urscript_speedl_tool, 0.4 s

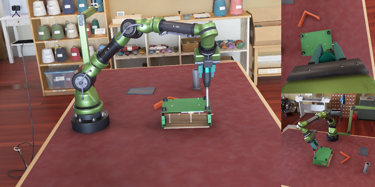R 226 451 1437, 3 87 50, 100 0 -6, 36. Camera 680, -3 34 94, 100 8 0

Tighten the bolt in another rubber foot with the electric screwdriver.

speedl(in_tool([0.003, 0.003, 0.002, 0.00, 0.00, 0.00]), a=5)
rq_move(185)
